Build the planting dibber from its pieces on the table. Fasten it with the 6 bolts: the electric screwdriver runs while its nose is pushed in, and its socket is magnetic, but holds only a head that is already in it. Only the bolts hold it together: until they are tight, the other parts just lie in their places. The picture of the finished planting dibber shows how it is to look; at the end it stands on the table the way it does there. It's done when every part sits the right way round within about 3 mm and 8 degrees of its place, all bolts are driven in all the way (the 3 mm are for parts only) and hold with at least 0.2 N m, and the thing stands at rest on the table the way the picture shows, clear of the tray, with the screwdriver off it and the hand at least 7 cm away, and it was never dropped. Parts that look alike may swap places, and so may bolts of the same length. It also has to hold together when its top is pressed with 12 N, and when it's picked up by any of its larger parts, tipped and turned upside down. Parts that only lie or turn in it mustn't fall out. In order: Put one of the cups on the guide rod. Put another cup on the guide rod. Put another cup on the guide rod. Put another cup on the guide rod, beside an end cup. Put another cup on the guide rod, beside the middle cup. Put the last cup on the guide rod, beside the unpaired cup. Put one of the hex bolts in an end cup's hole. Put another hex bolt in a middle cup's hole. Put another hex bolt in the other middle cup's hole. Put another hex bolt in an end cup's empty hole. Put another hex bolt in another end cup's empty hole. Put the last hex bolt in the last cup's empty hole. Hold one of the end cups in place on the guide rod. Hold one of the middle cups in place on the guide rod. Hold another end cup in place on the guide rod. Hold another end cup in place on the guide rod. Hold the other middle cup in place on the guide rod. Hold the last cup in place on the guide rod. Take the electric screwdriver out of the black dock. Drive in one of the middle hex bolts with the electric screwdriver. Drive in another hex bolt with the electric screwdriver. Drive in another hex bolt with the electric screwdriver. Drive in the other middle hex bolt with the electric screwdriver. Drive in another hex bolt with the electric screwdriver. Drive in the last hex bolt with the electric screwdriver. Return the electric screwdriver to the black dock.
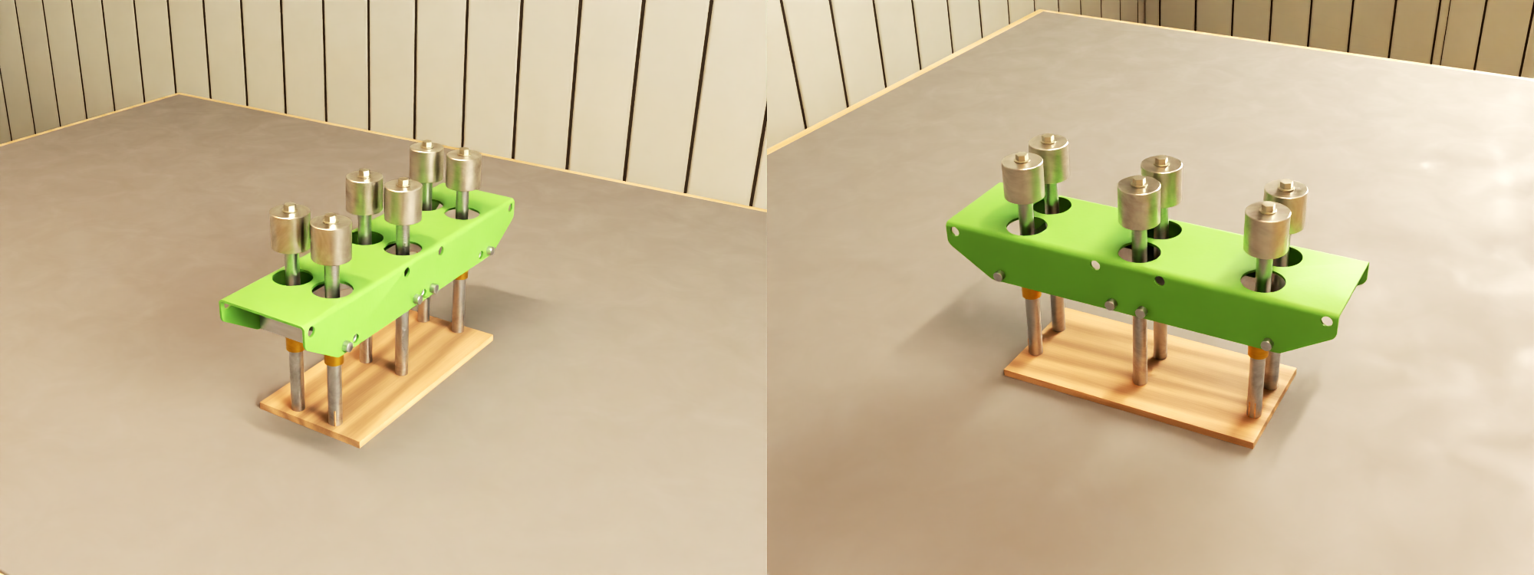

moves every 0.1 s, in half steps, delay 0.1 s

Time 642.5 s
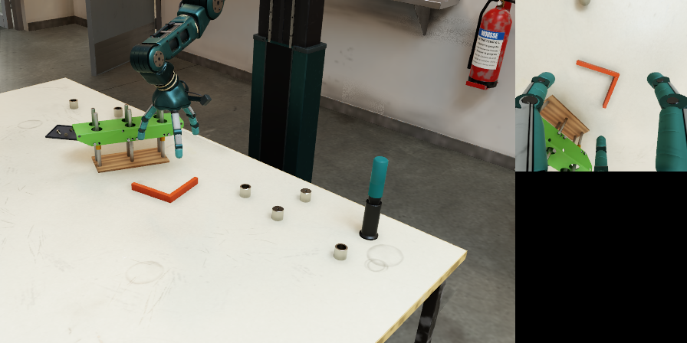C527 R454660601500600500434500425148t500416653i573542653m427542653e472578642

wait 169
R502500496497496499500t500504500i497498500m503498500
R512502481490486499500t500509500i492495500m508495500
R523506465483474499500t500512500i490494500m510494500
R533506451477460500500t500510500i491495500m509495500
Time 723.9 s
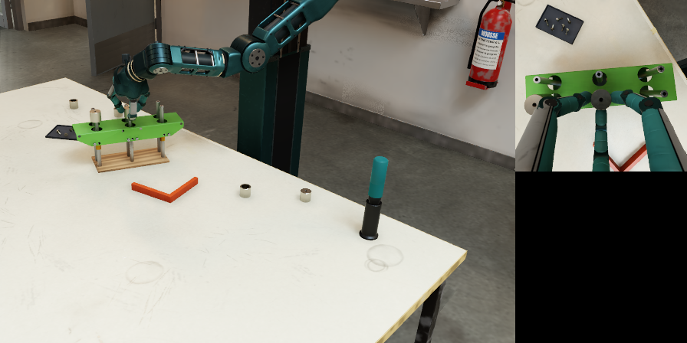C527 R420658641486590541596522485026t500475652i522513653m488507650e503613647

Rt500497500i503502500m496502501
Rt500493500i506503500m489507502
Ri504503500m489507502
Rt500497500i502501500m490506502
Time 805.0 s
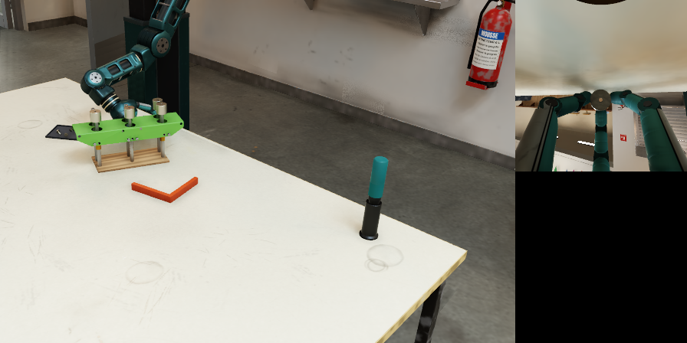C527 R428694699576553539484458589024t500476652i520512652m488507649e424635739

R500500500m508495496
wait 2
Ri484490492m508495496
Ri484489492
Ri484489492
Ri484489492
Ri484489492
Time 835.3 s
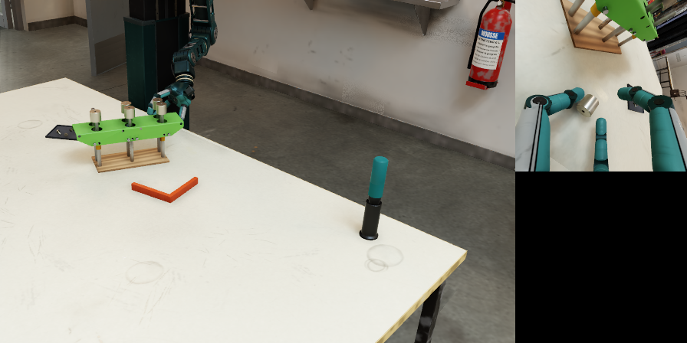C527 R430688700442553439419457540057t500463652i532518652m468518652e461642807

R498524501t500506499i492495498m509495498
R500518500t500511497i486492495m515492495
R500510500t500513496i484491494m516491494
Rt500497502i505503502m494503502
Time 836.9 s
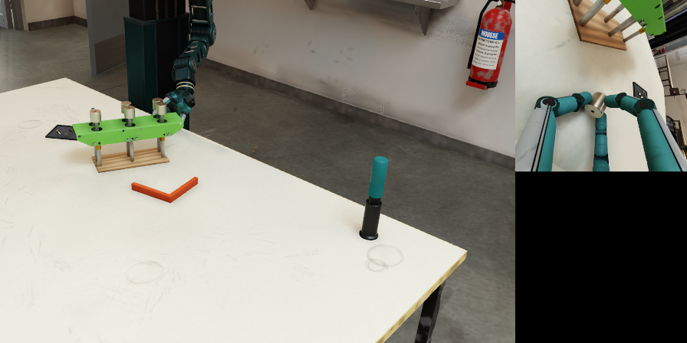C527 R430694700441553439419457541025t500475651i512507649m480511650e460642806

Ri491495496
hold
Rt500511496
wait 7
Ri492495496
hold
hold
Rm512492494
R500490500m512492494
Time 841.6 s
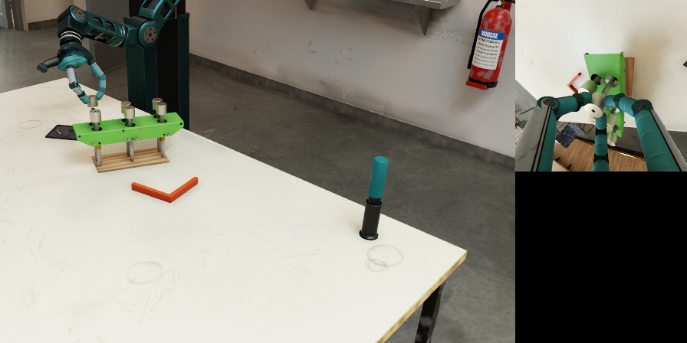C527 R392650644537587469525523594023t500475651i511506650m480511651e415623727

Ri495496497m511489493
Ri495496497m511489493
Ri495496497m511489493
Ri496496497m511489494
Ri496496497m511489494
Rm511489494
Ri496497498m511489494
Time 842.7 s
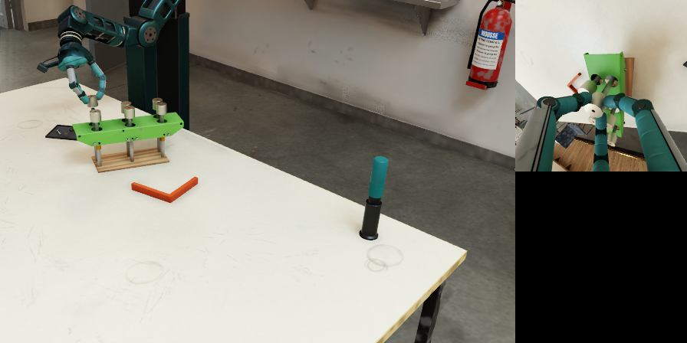C527 R392650645537587469525523594024t500475651i511506650m480511651e415623727

Ri496497498m511488494
Rt500513495i496497498m511488494
Ri496497498m511488493
Ri496497498m511488493
R501500502501500502500i496497498m511488493
R500500500503500505500i496497498m511488493
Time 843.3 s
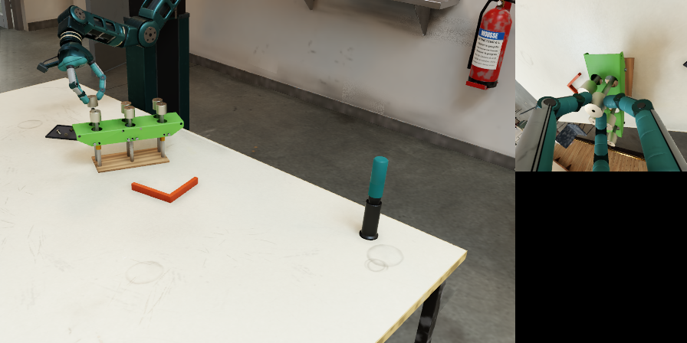C527 R392650645537587469525523594024t500475651i511507650m480511651e415623727

R500502500508500509500i496497498m511488493
R502504499509500511500i496497498m511488493
R503510501506500510500i496497498m511488493
R503520501i496497498m511488493
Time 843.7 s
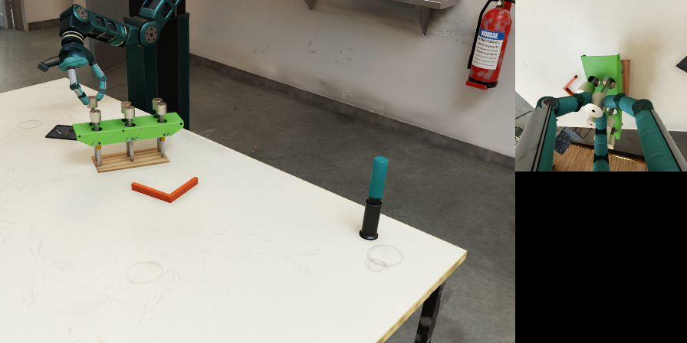C527 R391651645532591473524520595024t500475651i511507650m480511651e416623726

R500528500i497497498m511488493
R500528500i497497498m512488493
R500520500i497497498m512488493
R500510500i497497498m512488493
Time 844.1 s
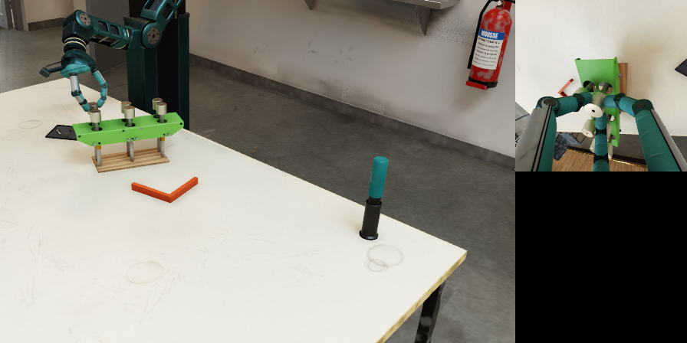C527 R391657645530592474523520595024t500475651i511507650m480511651e418624727

Ri497497498m511488492
Ri497497498m512488492
Ri497497499m511488493
Rm511488493
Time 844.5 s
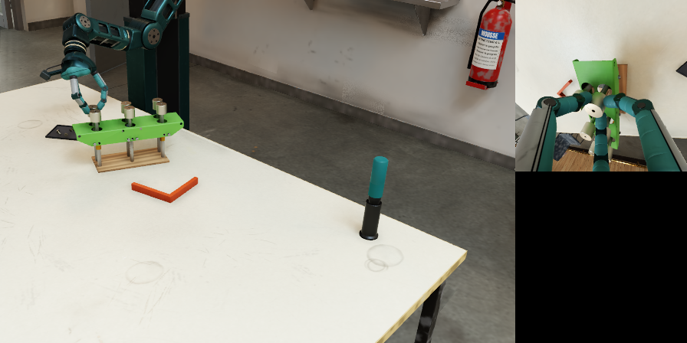C527 R391658645530592474523520595024t500475651i511507650m480511650e418624727

Rm511488493
Ri497497498m511488493
Ri497497498m511488493
Ri497497498m511488493
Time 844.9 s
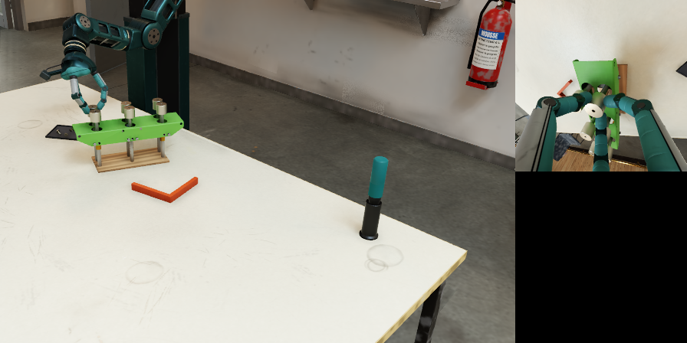C527 R391658645530592474523520595024t500475651i511507650m480511650e418624727

Ri497497498m511488493
Ri497497498m511488493
Ri497497498m511488493
Ri497497498m511488493
Rt500512495i498498499m511490494
Rt500505498i499499500m505495498
Rt500499500i501500500m499500500
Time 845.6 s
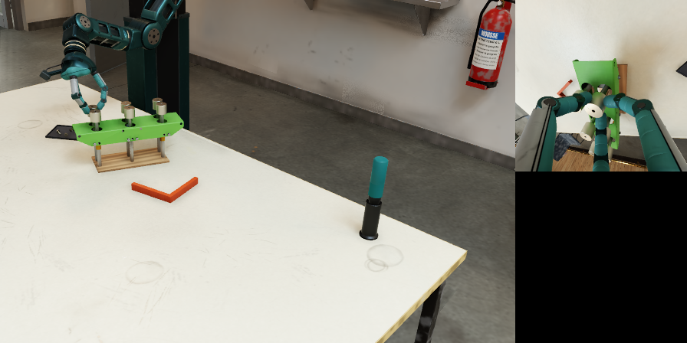C527 R391658645530592474523520595024t500475651i511507650m480511651e418624727

Rt500499500
Rt500499500i502501500m499501500
Rt500498500i502501500m499501500
Rt500496500i504502500m497502500
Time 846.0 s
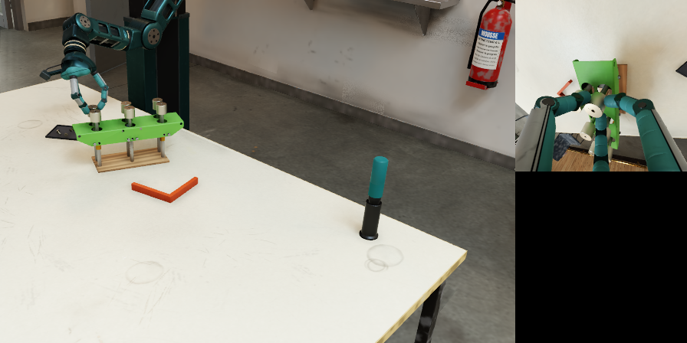C527 R391658645530592474523520595028t500473652i513507650m478512651e418624727

Rt500494500i511506501m494503500
Rt500496501i512507502m495503501
Rt500499501i510506502m497502501
hold
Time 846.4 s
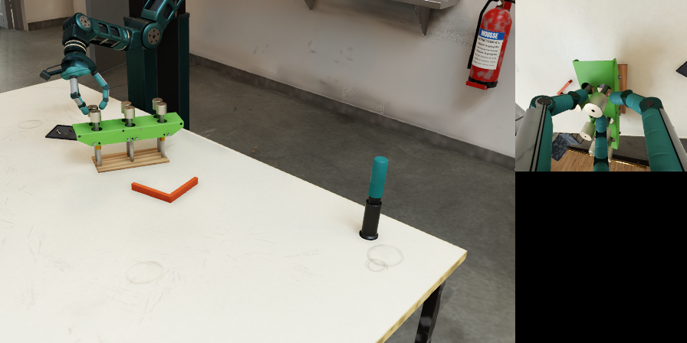C527 R391658645530592474523520595043t500467652i523513651m473515652e418624727

Ri503502501
hold
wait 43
R499492503
R496476505
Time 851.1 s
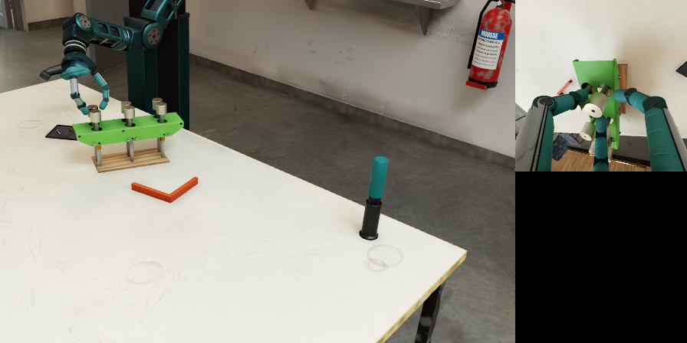C527 R391658645530592474523520595046t500468653i527515653m473516652e418624727

R494462509
R491460512501500502500
R486474523504502502500
R477498540509504506500
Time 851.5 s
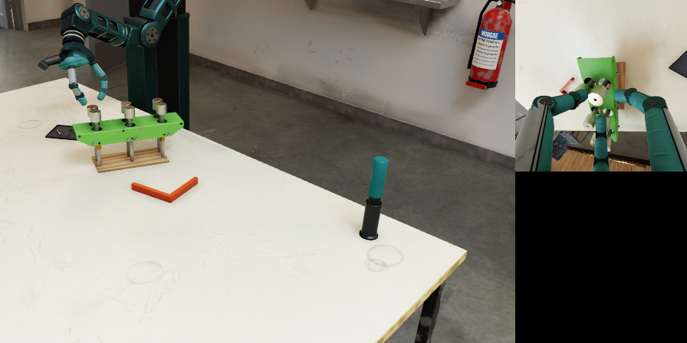C527 R390651647529592474523520595046t500468653i527515653m473516652e417623727

R478516549510504508500
R484518540508502505500
R492512526505502504500
R496504509
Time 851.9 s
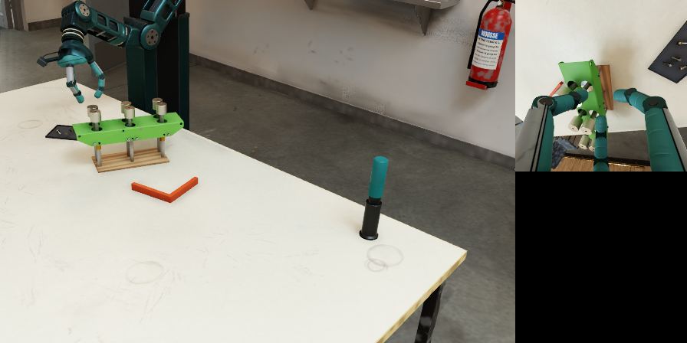C527 R386653656524595479525515596046t500468653i527515653m473516652e416626730

hold
hold
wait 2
Rt500497501i503502501m497502502
Rt500483504i515509504m485509504
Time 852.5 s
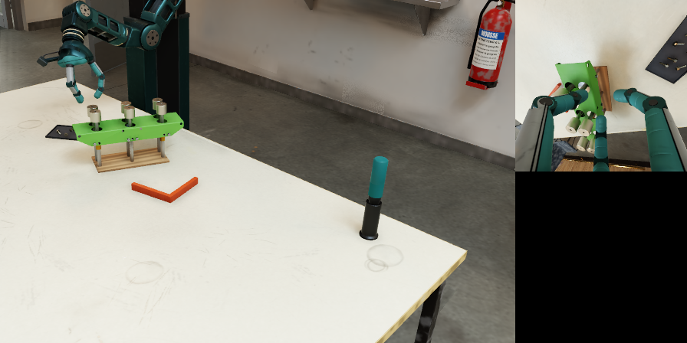C527 R385653656523595479525515596046t500468653i527515653m473516652e417627731

Rt500467504i531518504m469518504
Rt500457500i540523499m461523499
Rt500465496i533519496m468519496
Rt500478495
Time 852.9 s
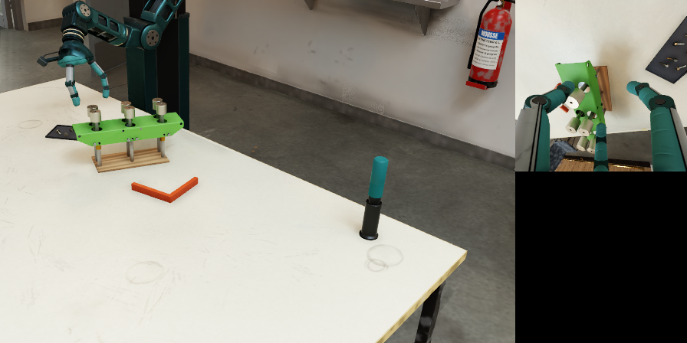C527 R385653656523595479525515596108t500438657i554531657m446531657e417627731

Rt500490497
hold
Rt500499500
hold
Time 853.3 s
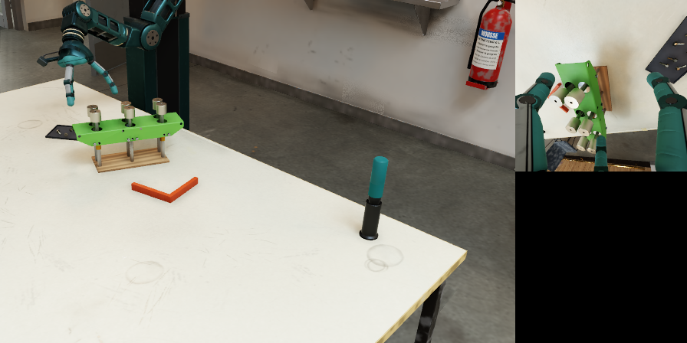C527 R385653656523595479525515596148t500416652i573542653m428542653e417627731

R499500505t500508500i497498500m503498500
R490502522505502504500t500513500i492496500m508496500
R481510542510504508500t500512500i490494500m510494500
R472528562513508511500t500509500i491495499m510494500
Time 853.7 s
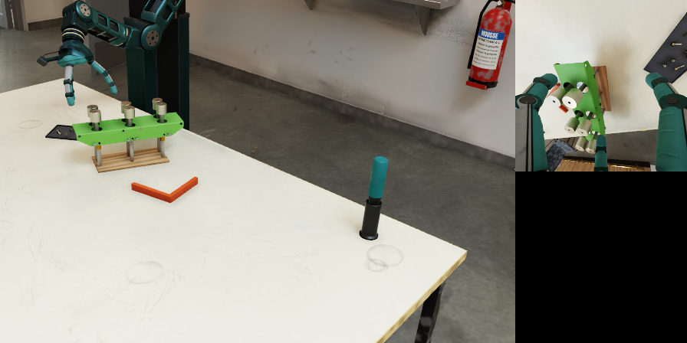C527 R385654658522595480525514596141t500423653i569540653m431540653e417627732

R466548575514508512500t500505500i491495499m510494500
R466560579514508512500t500505500i491495500m510494500
R468564578514508515500t500505500i490494500m509495500
R469566573514508515500t500506500i496498500m504498500
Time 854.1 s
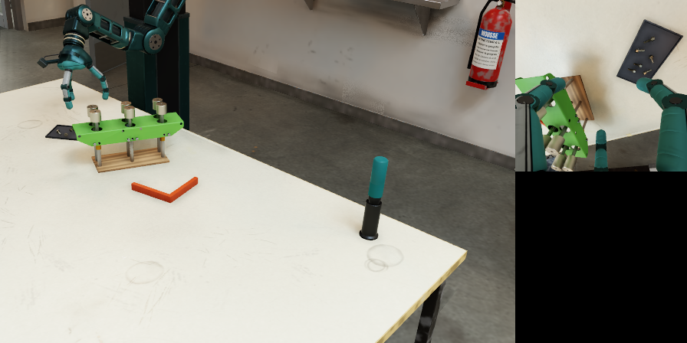C527 R378663673513598488530507595116t500432653i557533652m444532653e419633739

R471568567514508512500t500507500i496498500m503498500
R474562558511506510500t500498500i497499500m503498500
R481552546510504508500t500497500i496498500m504497500
R488540531506504506500t500498500i496497500m504498500
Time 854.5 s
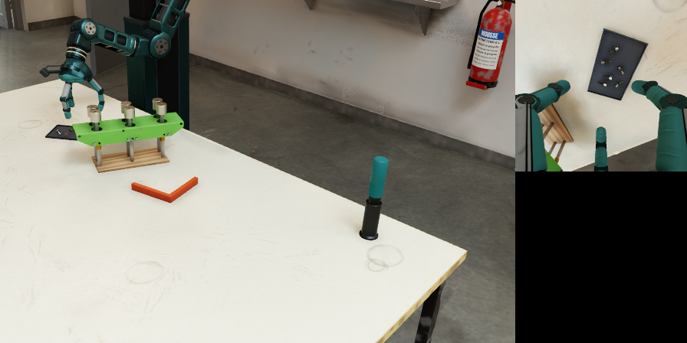C527 R371677688503600497535502594103t500439653i552530653m449529653e423638747

R494528518503502505500t500502500
R500514507t500504500
Rt500505500i502501500m497502500
R500500500
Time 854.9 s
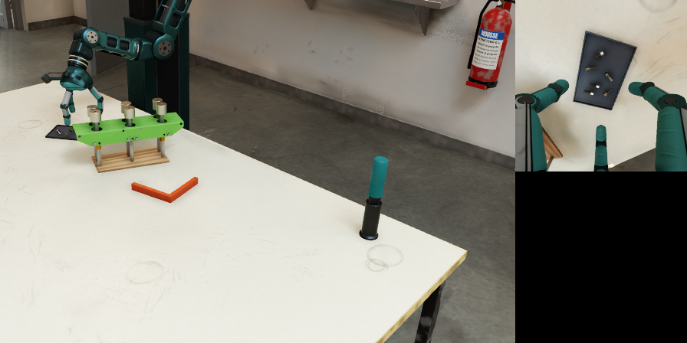C527 R369683692500600500536500593098t500438653i548528653m452527653e425640750

R500500500
hold
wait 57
Rt500505500i496498500m504498500
Rt500510500i491495500m509495500
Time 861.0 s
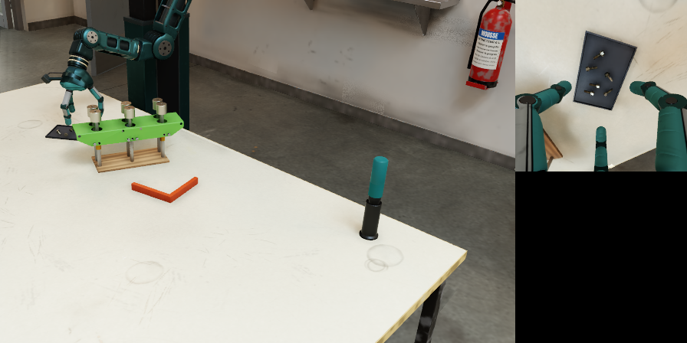C527 R369683692500600500536500593100t500441653i550529653m449529653e425640750

Rt500511500i490494500m510494500
Rt500510500i490494497m510494499
R500498500t500511493i490494491m510494492
Rt500512488i490494487m510494488
